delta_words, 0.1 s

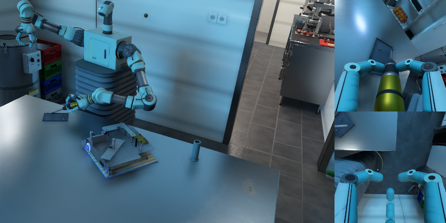R -820 677 2048, 1 100 0, -65 0 76, 36, tips 0 -26 133, 23 13 133, -22 13 133. L -502 945 1769, -87 48 9, -43 -85 32, 28, tips 0 21 132, 17 -11 132, -22 -10 132. Base. Camera 1025, 5 46 89, 99 -11 0

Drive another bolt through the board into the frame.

R right 0 open 1t500500500i501500500m500500500 L left 3 down 2 close 15t500485489i479513482m523511483 B500500500
